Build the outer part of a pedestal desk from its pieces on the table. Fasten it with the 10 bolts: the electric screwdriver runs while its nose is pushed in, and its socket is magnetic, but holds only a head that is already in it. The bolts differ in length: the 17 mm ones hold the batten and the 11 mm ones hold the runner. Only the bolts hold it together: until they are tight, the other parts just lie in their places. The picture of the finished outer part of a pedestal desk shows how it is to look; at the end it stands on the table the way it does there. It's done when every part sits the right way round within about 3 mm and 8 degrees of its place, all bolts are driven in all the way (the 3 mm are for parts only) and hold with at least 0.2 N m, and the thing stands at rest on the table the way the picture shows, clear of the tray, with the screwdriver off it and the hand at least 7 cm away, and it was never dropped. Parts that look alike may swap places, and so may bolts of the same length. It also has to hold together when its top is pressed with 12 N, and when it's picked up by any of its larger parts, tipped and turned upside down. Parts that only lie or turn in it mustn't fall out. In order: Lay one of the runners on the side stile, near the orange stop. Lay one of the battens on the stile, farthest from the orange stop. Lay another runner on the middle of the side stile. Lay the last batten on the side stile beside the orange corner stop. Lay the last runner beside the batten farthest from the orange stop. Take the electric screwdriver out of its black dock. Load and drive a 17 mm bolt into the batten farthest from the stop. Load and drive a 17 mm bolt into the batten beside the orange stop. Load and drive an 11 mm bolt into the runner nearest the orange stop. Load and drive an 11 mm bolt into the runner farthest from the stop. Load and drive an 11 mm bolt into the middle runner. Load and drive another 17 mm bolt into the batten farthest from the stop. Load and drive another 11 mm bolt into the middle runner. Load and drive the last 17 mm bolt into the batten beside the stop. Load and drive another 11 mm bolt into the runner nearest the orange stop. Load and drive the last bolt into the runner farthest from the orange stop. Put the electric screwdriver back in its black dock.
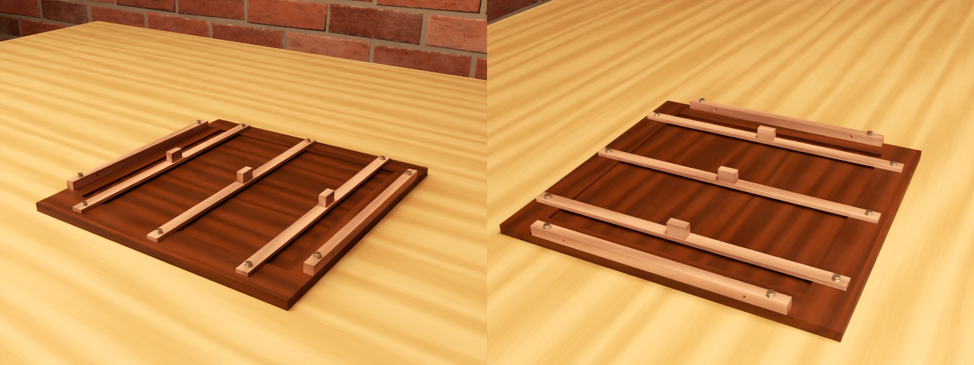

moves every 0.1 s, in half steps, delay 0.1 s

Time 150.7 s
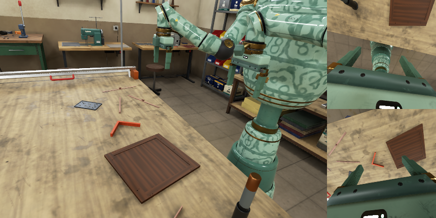C527 R504555477500600500544500410110e569529464 L575554409501600502455499589110e614499347

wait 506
R501500502500500500460 L500500500500500500460
R501504506500498500460 L496506500500502500460
R499512513500496500460 L491516499500506500460
R496526526500492500464e498514516 L483536496500514500464
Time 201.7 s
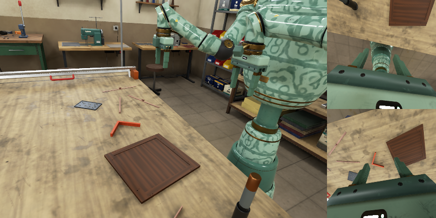C527 R504555478500600500545500411070e569529464 L574555409501600502456499590070e614499348

R490540539500488500500 L473556492500520500500
R487554551500484500500 L467572488500526500500
R484562559500480500500 L464582487500530500500
R485566563498480501500 L463588490499532503500
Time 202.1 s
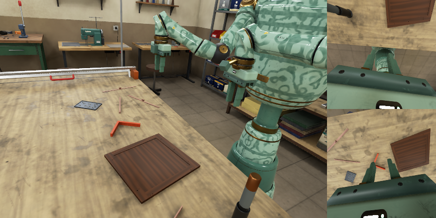C527 R501565487500600500554500416034e568535471 L568568407502600502472499596033e614508350

R485566563499480503500e497542569 L462588492499532503500
R485566563501480502500 L466580491501528502500
R482564566500480500500 L469568489501524502500
R481562567498480501500 L474556489501522502500
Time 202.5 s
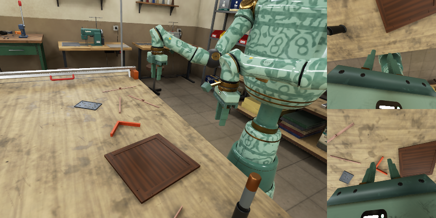C527 R498580501501600500566500425034e567544486 L560587405502600502493498600033e614520357

R481560562499480503500 L480546493499518503500
R484556555501484502500 L486532497499510503500
R492550547501486502500 L492520497501506502500
R495540539501486502500 L495508498
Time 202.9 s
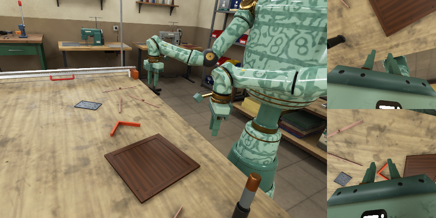C527 R494593514501600500576499435034e564545496 L556596403502600501504499600033e614526362

R494532533501490502500
R494522522501494502500
R497514514501496502500
hold
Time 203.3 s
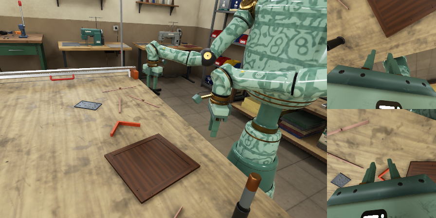C527 R492600520500600500580500440034e563546501 L555596403501600502505498600033e614526362

R500502500
hold
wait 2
R503498501
hold
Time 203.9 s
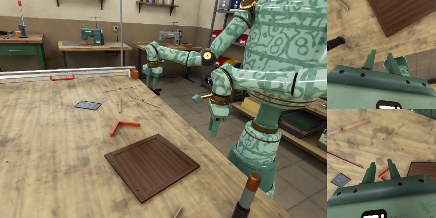C527 R492601520500600500581500441034e563546501 L555596403501600502505498600033e614526362

hold
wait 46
R500500504500496500500
R498502512505492502500
R497506523511484506500e512510512
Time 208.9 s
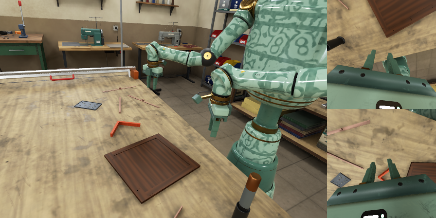C527 R492601520500600500581500442034e563546501 L555596403501600502505498600033e614526362

R497508534515476509500
R495508545522466510500
R492508553526458511500e525522524
R488506559531450513500
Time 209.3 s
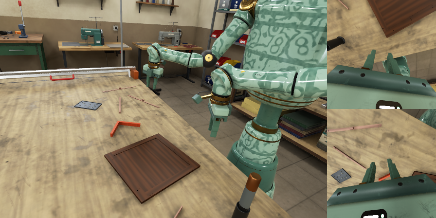C527 R491602527493599511590511458034e566548504 L555596403501600502505498600033e614526362

R484502559538442512500e537526532
R481498554542434512500
R479494548549424512500e552526541
R477488534553416512500
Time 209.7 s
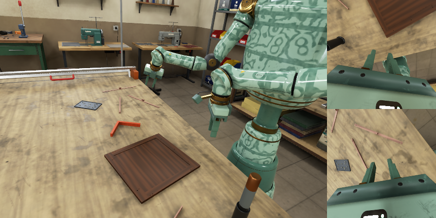C527 R487603540475592531597525505034e573554511 L555596403501600502505498600033e614526362

R477486516557410511500
R477484497560406509500
R479480476565404509500
R479474466568406512500e558510554
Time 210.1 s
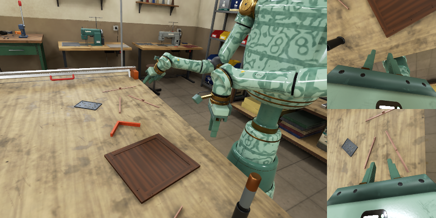C527 R482600543445573539568514572034e586559521 L555596403501600502505498600033e614526362

R471464467571414518500e542504543
R460452473576424524500e524498536
R453440476582430528500e506494530 L500500500
R449432467585432531500e495492524
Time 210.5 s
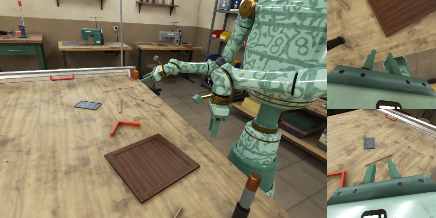C527 R476593536415546526513469594034e594560531 L556596403501600502505498600033e614526362

R449424441590430533500
R452416397599424538500
R462416349605416542500
R479432313613408546500
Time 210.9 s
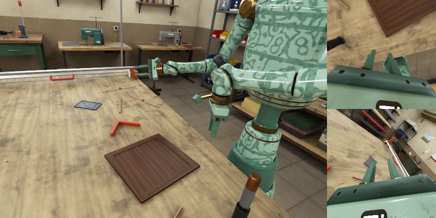C527 R465577523401513496486415551034e590557536 L555597403501600502505498600033e614526362

R506462309617404546500
R530502326619404545500e434466513
R547544369619408539500e437464511
R553574421621412533500e439462511
